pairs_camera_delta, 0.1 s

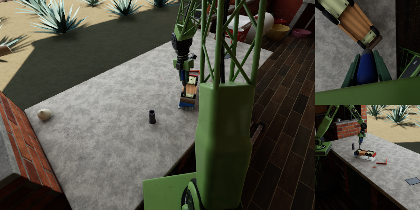R 167 -147 863, 18 78 60, 68 34 -65, 33. Base. Head -8 48. Camera 739, 0 -67 -74

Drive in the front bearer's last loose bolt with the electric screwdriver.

position x=-7 y=-3 z=+7 rotation rx=-2.5 ry=+2.2 rz=-2.0 grip=-33 | base forward=+0 left=+0 turn_left=+0.0 | head pan=+0.1 tilt=+0.0
